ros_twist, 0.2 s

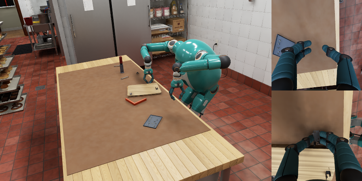R 390 -193 777, 0 0 -100, -98 20 0, 12, tips 0 -15 145, 12 14 146, -12 15 147. L 410 399 893, 0 0 -100, -96 27 0, 29, tips 0 24 145, 12 -22 146, -12 -23 146. Base. Camera 1119 1621 1669, -27 -85 -45, -94 34 -7

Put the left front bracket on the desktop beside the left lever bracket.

right_twist: {linear: {x: 0.000, y: 0.000, z: 0.000}, angular: {x: 0.00, y: 0.00, z: 0.00}}
right_gripper: {position: 0.000}
right_thumb: {thumb_x: 0.000, thumb_y: 0.000, thumb_z: 0.000}
right_index: {index_x: 0.000, index_y: 0.000, index_z: 0.000}
right_middle: {middle_x: 0.000, middle_y: 0.000, middle_z: 0.000}
left_twist: {linear: {x: 0.000, y: 0.000, z: 0.000}, angular: {x: 0.00, y: 0.00, z: 0.00}}
left_gripper: {position: 0.029}
left_thumb: {thumb_x: 0.000, thumb_y: 0.000, thumb_z: 0.000}
left_index: {index_x: 0.000, index_y: 0.000, index_z: 0.000}
left_middle: {middle_x: 0.000, middle_y: 0.000, middle_z: 0.000}
cmd_vel: {linear: {x: 0.000, y: 0.000}, angular: {z: 0.00}}
